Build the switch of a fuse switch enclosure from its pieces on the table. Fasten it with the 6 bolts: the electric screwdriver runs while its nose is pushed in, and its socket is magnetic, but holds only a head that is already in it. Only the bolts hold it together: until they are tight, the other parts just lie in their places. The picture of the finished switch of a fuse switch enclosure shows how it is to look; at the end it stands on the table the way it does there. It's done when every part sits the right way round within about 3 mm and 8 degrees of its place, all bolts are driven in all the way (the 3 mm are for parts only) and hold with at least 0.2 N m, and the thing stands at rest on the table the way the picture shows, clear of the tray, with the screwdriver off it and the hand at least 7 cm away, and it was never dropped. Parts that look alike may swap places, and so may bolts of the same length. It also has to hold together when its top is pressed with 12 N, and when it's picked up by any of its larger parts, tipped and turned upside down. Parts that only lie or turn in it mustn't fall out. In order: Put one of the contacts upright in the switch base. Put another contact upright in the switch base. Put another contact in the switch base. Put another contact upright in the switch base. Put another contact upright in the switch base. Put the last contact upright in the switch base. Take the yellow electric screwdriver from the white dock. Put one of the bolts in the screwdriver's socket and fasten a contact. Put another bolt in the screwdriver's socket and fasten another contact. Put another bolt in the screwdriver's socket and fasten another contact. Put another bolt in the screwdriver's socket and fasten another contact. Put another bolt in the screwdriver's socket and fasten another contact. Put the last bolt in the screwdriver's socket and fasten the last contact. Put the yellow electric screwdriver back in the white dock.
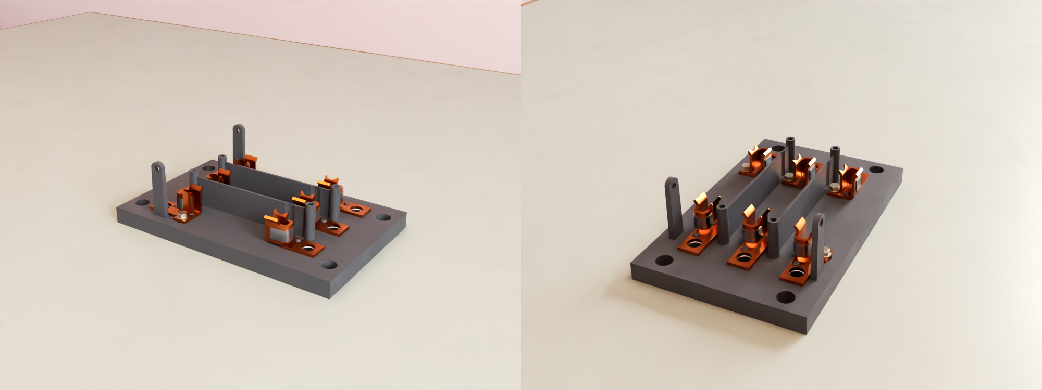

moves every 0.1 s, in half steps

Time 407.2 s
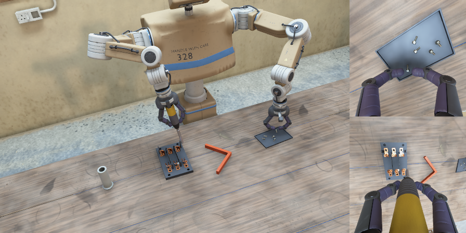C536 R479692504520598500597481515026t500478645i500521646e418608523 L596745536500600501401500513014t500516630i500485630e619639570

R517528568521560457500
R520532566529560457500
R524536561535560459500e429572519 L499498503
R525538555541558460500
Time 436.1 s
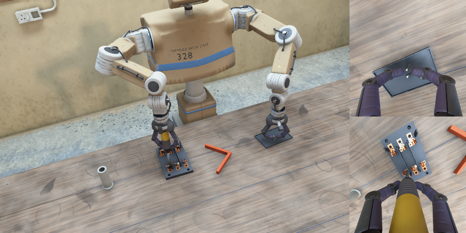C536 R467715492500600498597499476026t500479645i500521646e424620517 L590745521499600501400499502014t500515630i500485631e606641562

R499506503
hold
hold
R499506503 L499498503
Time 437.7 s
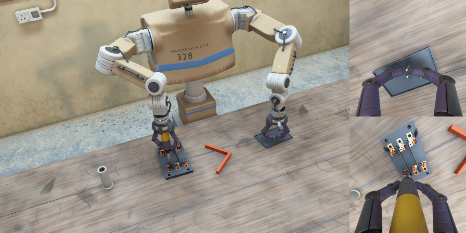C536 R467716492500600498597500477026t500479645i500521646e425620517 L590745521499600501400499502014t500515630i500485631e607641562

hold
R499510503
R498512504
R498514504
R498516504
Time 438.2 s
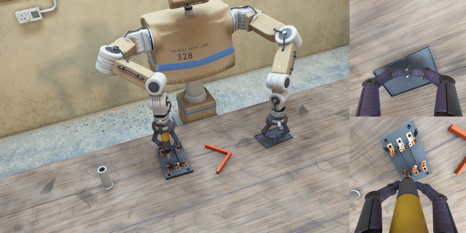C536 R467716492500600498597500476026t500478645i500521646e425620517 L590745521499600501400499502014t500515630i500485631e606641562

R498518504
hold
hold
hold
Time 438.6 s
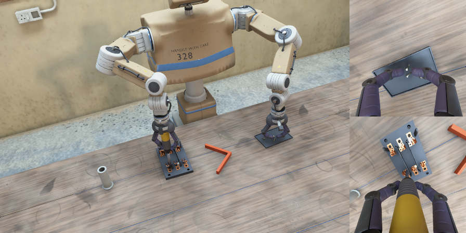C536 R467716492500600498597500476026t500478645i500520646e425620517 L590745521499600501400499502014t500515630i500485631e606641562

hold
hold
hold
hold
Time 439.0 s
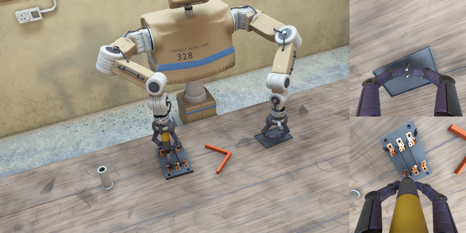C536 R467716492500600498597500476026t500478645i500520646e425620517 L590745521499600501400499502014t500515630i500485631e606641562

hold
hold
hold
hold
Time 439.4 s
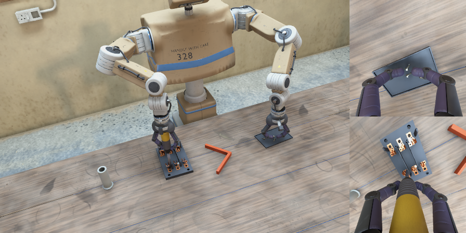C536 R467716492500600498597500476026t500478645i500520646e425620517 L590745521499600501400499502014t500515630i500485631e606641562

hold
hold
R497474502500490500500
R497366499500468500500e493418526
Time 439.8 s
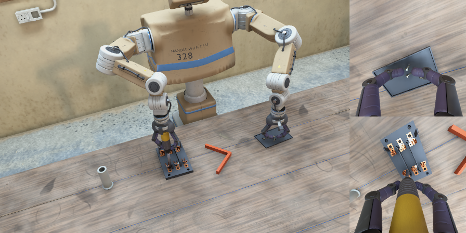C536 R467714492500600498598500479026t500478646i500521646e425619517 L590745521499600501400499502014t500515630i500485631e606641562

R497304499500456500500
R500350507499470498500
hold
R499492503
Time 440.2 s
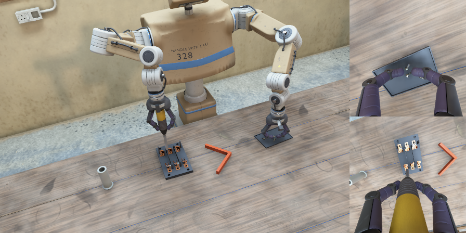C536 R467688492501600498600499499026t500478646i500521646e423604523 L590745521499600501400499502014t500515630i500485631e607641562

R500496500501500502500
hold
hold
hold
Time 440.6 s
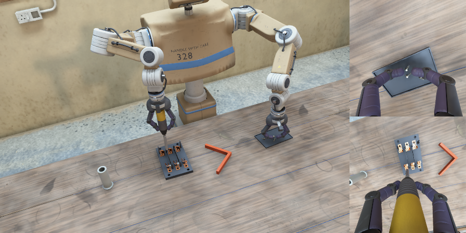C536 R467688492501600498600499499026t500478646i500521646e423604523 L590745521499600501400499502014t500515630i500485631e607641562

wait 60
Ri500468484
hold
hold
hold
hold
hold
hold
hold
hold
hold
hold
hold
hold
R501496504
R503498512501504494500
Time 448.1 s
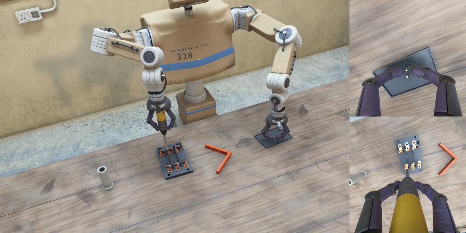C536 R467688492501600498600499498026t500478646i500521646e423604523 L590745521499600501400499502014t500515630i500485631e607641562

R508502523502512489500
R515510543504524478500
R523518562506534467500
R529526575511544459500e410554517
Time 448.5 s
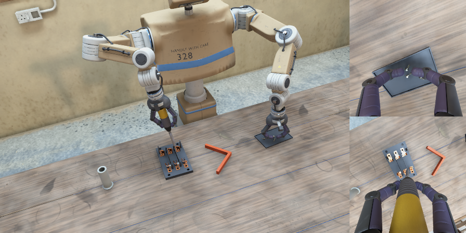C536 R470691499515599499597485483026t500478646i500521646e413609524 L590745521499600501400499502014t500515630i500485631e607641562

R534532583519550453500
R540538581527554450500
R541538571532552452500
R545548566539552454500
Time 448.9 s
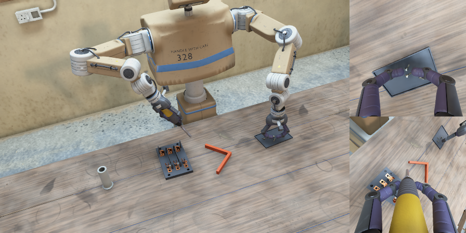C536 R480701517550587505572462442026t500478646i500521646e395624529 L589745521499600501400499502014t500515630i500485631e607641562

R548554564542552455500e455582523
R551560565544552454500
R551562565544552454500
R554566565540552456500 L501500504
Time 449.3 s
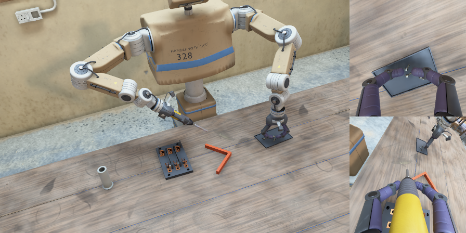C536 R491713530576565505533468411026t500478646i500521646e388642533 L589745521499600501400499502014t500515630i500485631e606641562

R557566563537550455500 L501502502
R560564563533548456500 L501506502
R560564563528546459500e543634524 L501510502499498498500
R559560562523542463500 L502514503
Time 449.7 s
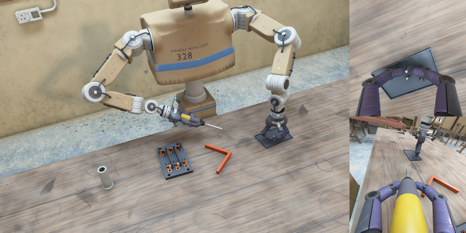C536 R505727542591541490495487401026t500478646i500521646e393666537 L589747521500600500400500502014t500515630i500485631e606642562

R552556556520536465500 L502514503500498500500
R539540544515528473500 L503510501
R526526531509518482500 L501506502
R514512517503510491500 L501502502
